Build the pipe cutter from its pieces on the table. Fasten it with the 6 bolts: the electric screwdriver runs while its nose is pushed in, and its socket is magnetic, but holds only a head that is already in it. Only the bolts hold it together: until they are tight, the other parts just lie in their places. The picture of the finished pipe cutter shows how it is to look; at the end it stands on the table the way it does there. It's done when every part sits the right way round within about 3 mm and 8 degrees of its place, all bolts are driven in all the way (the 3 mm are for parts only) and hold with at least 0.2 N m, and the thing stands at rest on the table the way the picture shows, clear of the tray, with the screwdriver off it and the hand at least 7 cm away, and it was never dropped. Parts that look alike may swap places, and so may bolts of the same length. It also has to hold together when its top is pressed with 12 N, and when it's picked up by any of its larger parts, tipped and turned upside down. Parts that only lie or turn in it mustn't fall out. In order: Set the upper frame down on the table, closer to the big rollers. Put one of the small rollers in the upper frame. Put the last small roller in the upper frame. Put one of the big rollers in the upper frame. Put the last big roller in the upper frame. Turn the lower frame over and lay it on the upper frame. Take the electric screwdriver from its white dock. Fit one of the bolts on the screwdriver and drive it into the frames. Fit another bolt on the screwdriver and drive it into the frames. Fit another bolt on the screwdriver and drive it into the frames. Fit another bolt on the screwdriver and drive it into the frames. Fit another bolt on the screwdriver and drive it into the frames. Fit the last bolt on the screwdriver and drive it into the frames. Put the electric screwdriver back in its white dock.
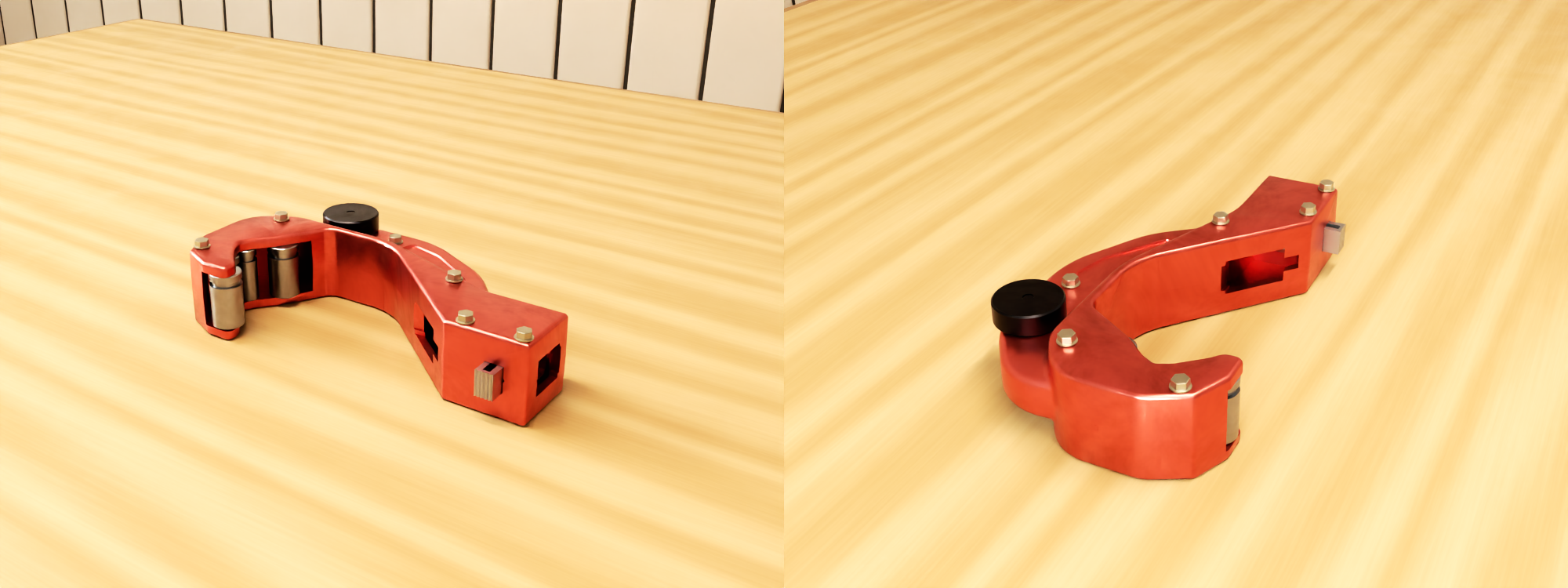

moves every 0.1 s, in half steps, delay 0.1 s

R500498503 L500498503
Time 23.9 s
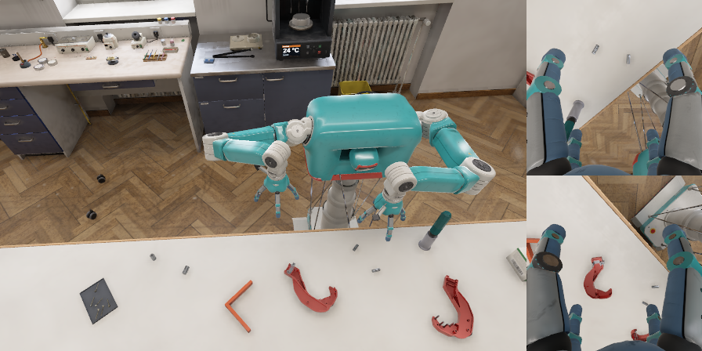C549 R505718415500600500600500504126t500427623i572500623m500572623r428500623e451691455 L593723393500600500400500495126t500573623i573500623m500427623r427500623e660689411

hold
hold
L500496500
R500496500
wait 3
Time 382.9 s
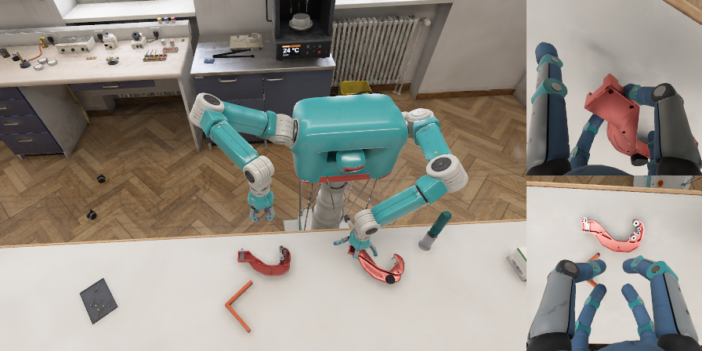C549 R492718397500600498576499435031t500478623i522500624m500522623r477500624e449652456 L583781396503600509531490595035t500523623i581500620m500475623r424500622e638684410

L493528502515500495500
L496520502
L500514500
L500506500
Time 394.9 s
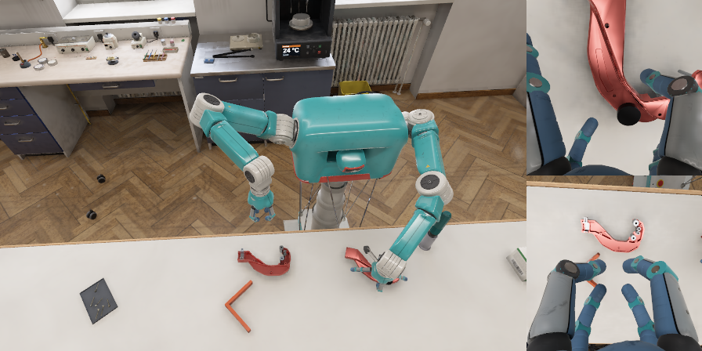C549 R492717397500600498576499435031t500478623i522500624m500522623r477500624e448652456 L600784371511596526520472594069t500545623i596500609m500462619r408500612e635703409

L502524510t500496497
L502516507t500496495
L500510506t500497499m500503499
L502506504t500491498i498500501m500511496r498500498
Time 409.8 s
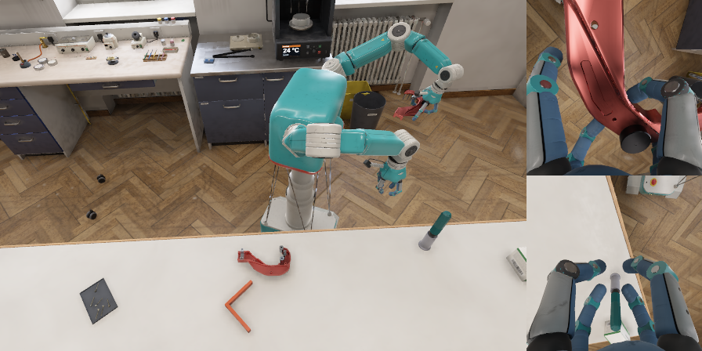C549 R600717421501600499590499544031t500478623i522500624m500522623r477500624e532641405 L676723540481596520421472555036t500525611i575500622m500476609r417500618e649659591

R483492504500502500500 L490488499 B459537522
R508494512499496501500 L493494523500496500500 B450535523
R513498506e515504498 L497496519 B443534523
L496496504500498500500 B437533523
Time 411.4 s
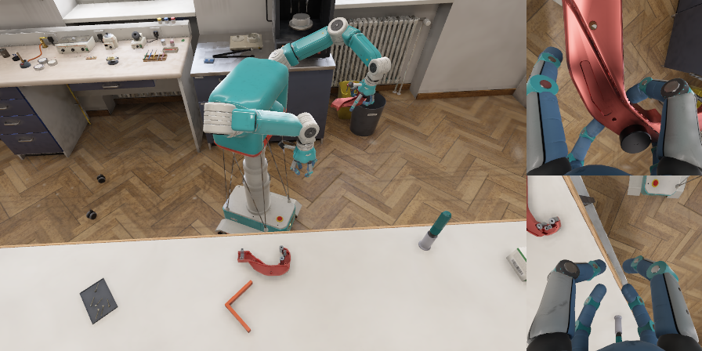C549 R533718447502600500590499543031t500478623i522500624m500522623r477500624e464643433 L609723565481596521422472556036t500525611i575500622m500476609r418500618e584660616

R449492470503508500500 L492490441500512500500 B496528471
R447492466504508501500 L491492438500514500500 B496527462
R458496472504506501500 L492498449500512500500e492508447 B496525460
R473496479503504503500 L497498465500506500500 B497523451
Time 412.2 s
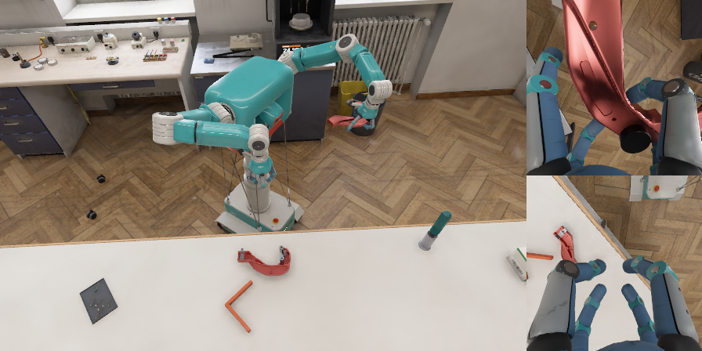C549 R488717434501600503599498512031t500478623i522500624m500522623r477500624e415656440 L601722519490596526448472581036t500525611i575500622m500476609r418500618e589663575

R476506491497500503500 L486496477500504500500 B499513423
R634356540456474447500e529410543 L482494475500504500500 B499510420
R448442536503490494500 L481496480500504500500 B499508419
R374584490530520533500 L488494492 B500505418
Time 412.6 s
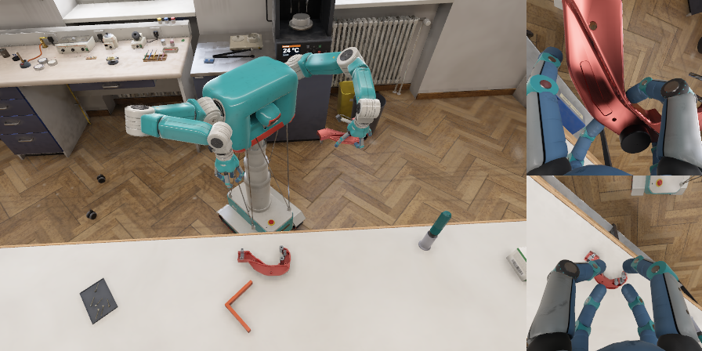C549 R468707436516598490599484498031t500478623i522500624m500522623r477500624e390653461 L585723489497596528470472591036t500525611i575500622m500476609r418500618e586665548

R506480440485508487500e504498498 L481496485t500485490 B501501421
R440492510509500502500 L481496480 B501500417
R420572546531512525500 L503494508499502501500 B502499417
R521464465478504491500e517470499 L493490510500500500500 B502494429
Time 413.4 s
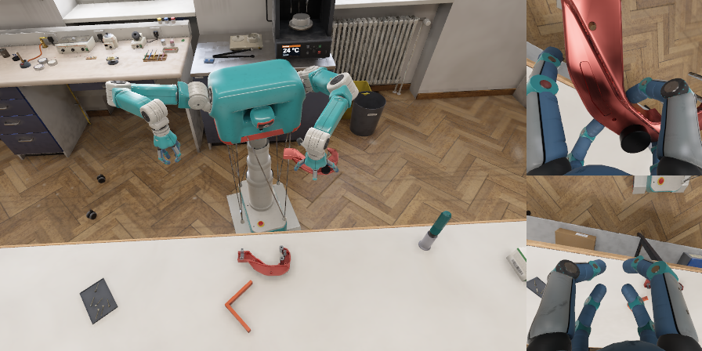C549 R400714463504600497583496445030t500478623i522500624m500522623r477500624e348669516 L541723452510596526514473595036t500525611i575500622m500476609r418500618e568666502

R472574534534508510500 L529500510501492501500 B501487453
R481556515519504503500 L518494513500492500500 B500485463
R513504485499498501500 L513492512500494500500e520484510 B499483473
R528496487499496501500 L533496514501492501500 B498482476
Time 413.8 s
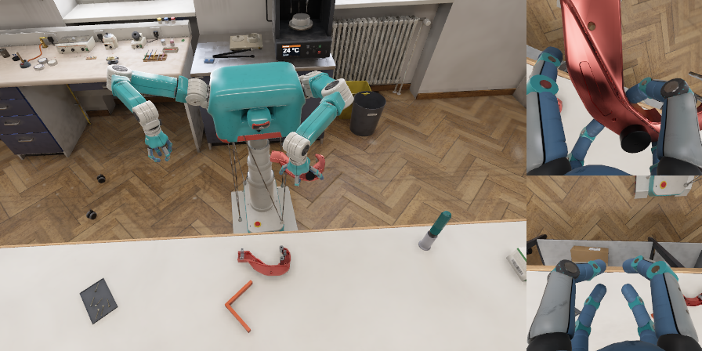C549 R389717471501600499575498434030t500478623i522500624m500522623r477500624e348662531 L527722445513596525523472593036t500525611i575500622m500476609r418500618e563664490

R519496488499496501500 L522494515501494501500 B498481484
R511500485500496500500e513484480 L513494512500494500500 B497480489
R512498487500494500500 L516494512501494499500
R514496491500494500500 L520494510
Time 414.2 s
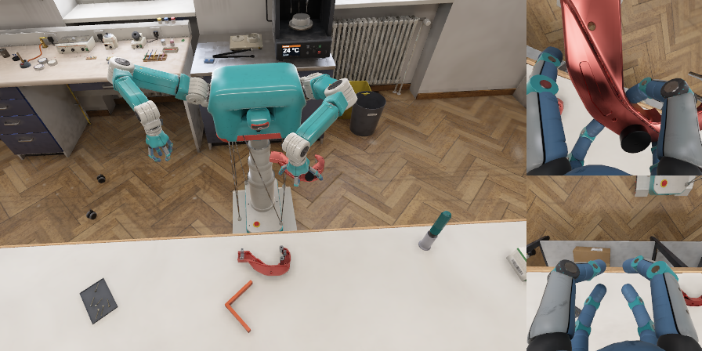C549 R390717471500600498574499433030t500478623i522500624m500522623r477500624e350657532 L528723445512596526523472593036t500525611i575500622m500476609r418500618e566662489

R510496492 L512496508500498500500
R504498496 L506494505500498500500
R501498499500498500500 L503494506500498500500
R503498500 L504496504
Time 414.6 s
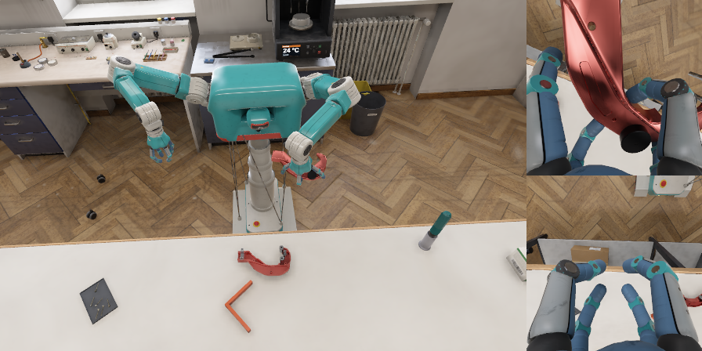C549 R392717470500600498575499434030t500478623i522500624m500522623r477500624e352655531 L530723446512596526521472594036t500525611i575500622m500476609r418500618e568661489

R503498497
L501496501
hold
B500500500
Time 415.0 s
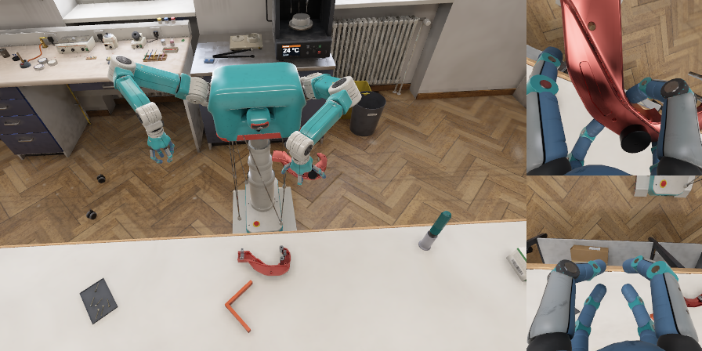C549 R392718469500600499576499435030t500478623i522500624m500522623r477500624e353654530 L531723446512596526521472594036t500525611i575500622m500476609r418500618e569661490

hold
hold
B503500500
B511500500
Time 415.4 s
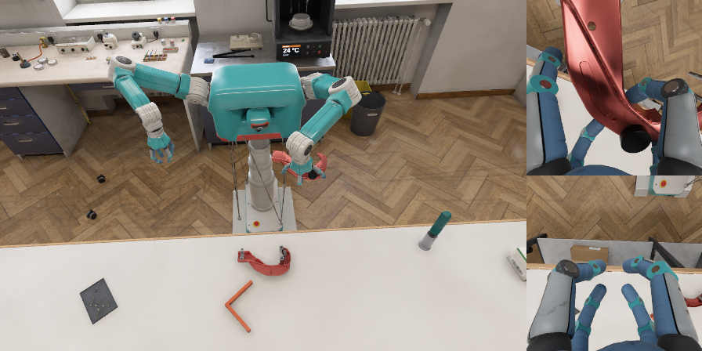C549 R392718469500600499576499435030t500478623i522500624m500522623r477500624e353654530 L531723446512596526521472594036t500525611i575500622m500476609r418500618e569661489

B522500501
R501500496 B534500503
R504500493 L504498498 B544500505
R504498493500498500500 L507498498 B551500504
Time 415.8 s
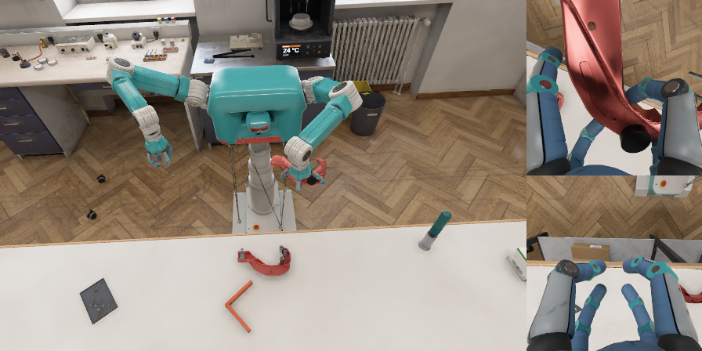C549 R391717462500600498575499434030t500478623i522500624m500522623r477500624e353654523 L529722437512596525522473594036t500525611i575500622m500476609r418500618e568661479

R501496499 B558501503
R499496504500500500500 Lm500520488 B563501503
B565501501
R500496503 L497496500 B565501500
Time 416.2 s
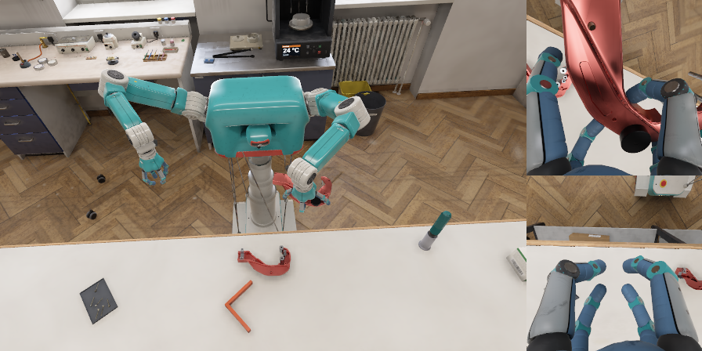C549 R392718437500600498575499434030t500478623i522500624m500522623r477500624e354653498 L531723412512596525522472593036t500525611i575500622m500476609r418500618e570661454

R497496506500502500500 L496494502 B564501499
B560501499
R497498506 L496494502 B553501498
B544501498
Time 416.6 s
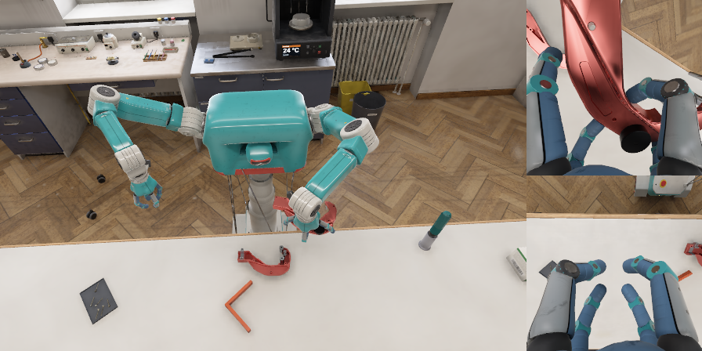C549 R392718410500600499574499433030t500478623i522500624m500522623r477500624e355654473 L530723384512596526523472593036t500525611i575500622m500476609r418500618e570661426

B534501499
B524501499
B512501499
hold
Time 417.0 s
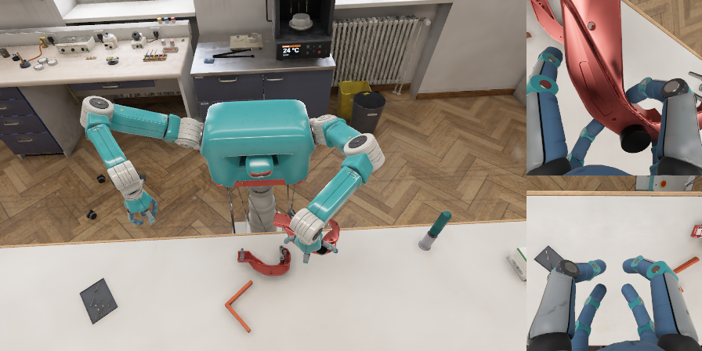C549 R392718396500600499574499432030t500478623i522500624m500522623r477500624e355654458 L530723368512596526523472593036t500525611i575500622m500476609r418500618e569661410

hold
R499496504
hold
hold
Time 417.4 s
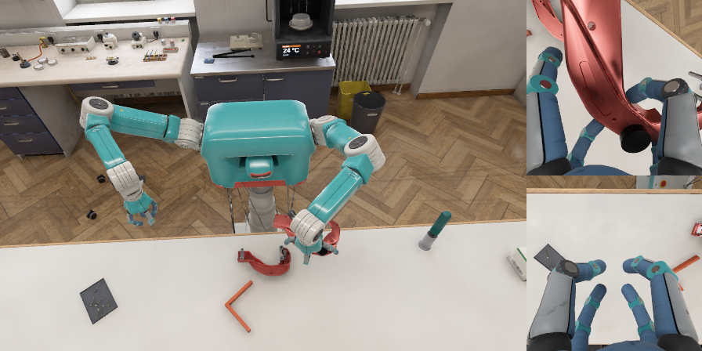C549 R392717395500600499574499432030t500478623i522500624m500522623r477500624e355654457 L530723368512596525523472593036t500525611i575500622m500476609r418500618e569661409

hold
hold
hold
hold
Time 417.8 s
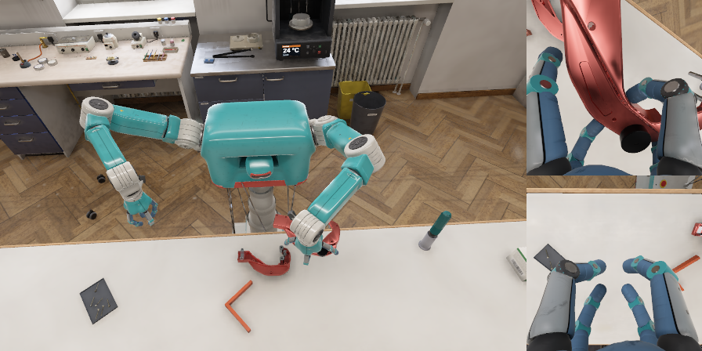C549 R392717395500600499574499432030t500478623i522500624m500522623r477500624e355654457 L530723368512596525523472593036t500525611i575500622m500476609r418500618e569661410

Lt500485491
B500500500
hold
hold
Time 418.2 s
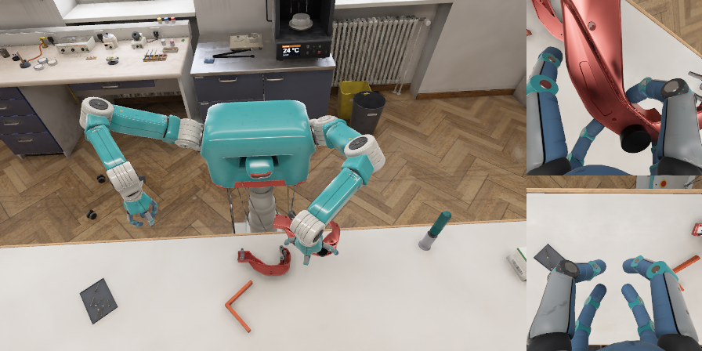C549 R392718395500600499574499432030t500478623i522500624m500522623r477500624e355654457 L530723368512596525523472593036t500525611i575500622m500476609r418500618e569661410

Lt500485490
hold
hold
hold
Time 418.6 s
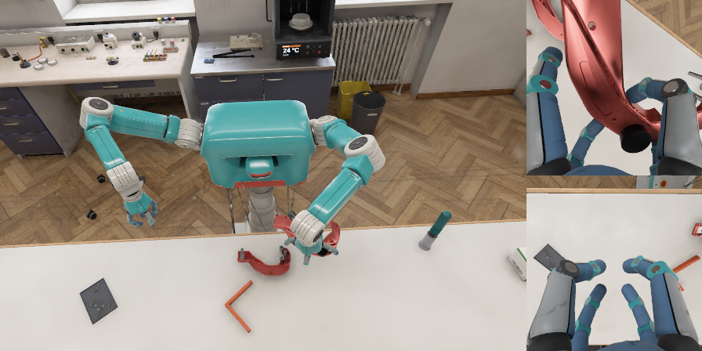C549 R392718395500600499574499432030t500478623i522500624m500522623r477500624e355654457 L530723368512596525523472593036t500525611i575500622m500476609r418500618e569661410

hold
hold
hold
hold
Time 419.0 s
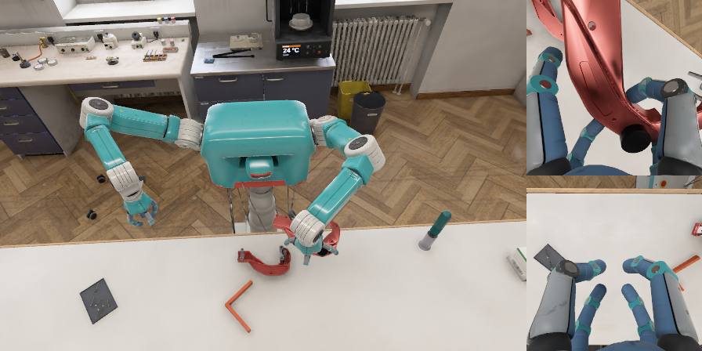C549 R392718395500600499574499432030t500478623i522500624m500522623r477500624e355654457 L530723368512596525523472593036t500525611i575500622m500476609r418500618e569661410

hold
hold
hold
hold
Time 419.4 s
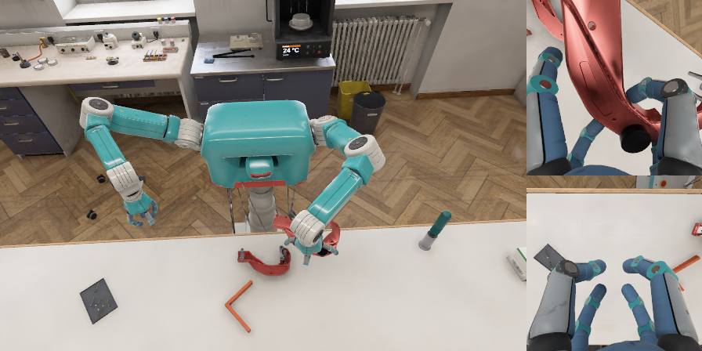C549 R392718395500600499574499432030t500478623i522500624m500522623r477500624e355654457 L530723368512596525523472593036t500525611i575500622m500476609r418500618e569661410

hold
hold
hold
hold
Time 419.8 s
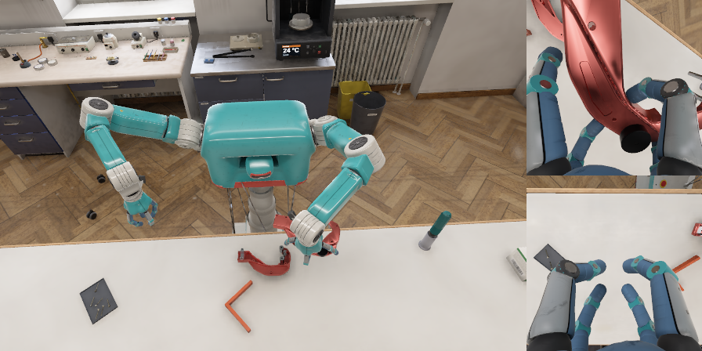C549 R392718395500600499574499432030t500478623i522500624m500522623r477500624e355654457 L530723368512596525523472593036t500525611i575500622m500476609r418500618e569661410

hold
hold
Rt500499500m500501500
R507496504500488500500t500498500i502500499m500502500r499500499 L493500505500498500500
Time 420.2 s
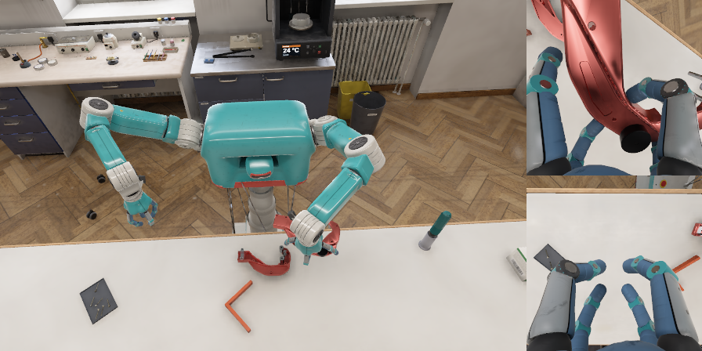C549 R392718395500600499574499432030t500478623i522500624m500522623r477500624e355654457 L530723368512596525523472593036t500525611i575500622m500476609r418500618e569661410

R520494508500468500500t500499500i501500499m500501500r500500499e497510492 L486510509497496500500
R529492510499450501500t500496500i504500500m500504500r496500500e494518486 L475524513496494502500
R533490514499442501500t500499500i501500500m500501500r499500500e494518483 L465536514494492500500
R536490514500438500500t500495500i505500500m500505500r495500500 L453550519493488502500
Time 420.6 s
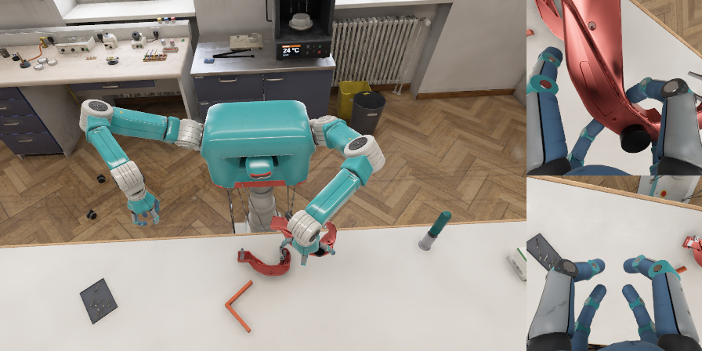C549 R396717396500600499586499450034t500476623i523500623m500523623r477500623e354656456 L527726369511596524521474594036t500525611i575500622m500476609r418500618e569662409

R535490515501438501500t500499500i501500500m500501500r499500500 L446562524493486502500
R536490514500438500500t500495500i506500500m500506500r494500500 L443566524492484503500
R539492514500436500500t500499500i502500500m500502500r498500500 L442566523490484502500
R539492514500436500500t500494500i507500500m500506500r493500500 L440564521490484502500
